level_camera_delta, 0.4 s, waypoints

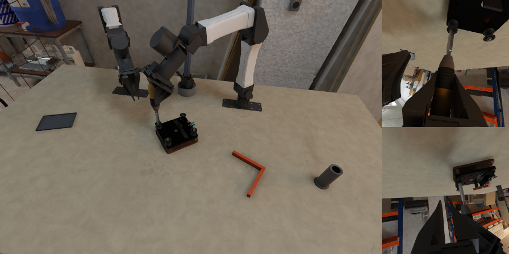R -223 485 625, 34 63 -70, 90 1 44, 16. L -123 434 548, -64 69 -32, 45 0 -89, 34. Camera 618, 1 73 69, 100 -1 0

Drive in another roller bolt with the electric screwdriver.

R500500500 L496486498500500500490
